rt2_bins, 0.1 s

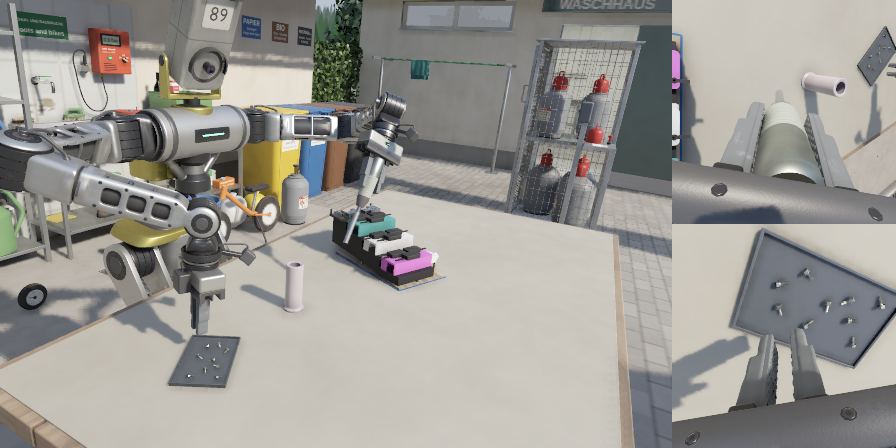R 390 -322 59, -3 -5 -100, 92 -38 -1, 13. L 500 125 264, 5 -50 -86, -45 -78 43, 34. Base. Camera 963 -850 526, -46 83 -32, 86 51 7

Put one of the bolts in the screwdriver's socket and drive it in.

0 128 128 127 128 128 128 225 128 128 128 128 128 128 200 128 128 128
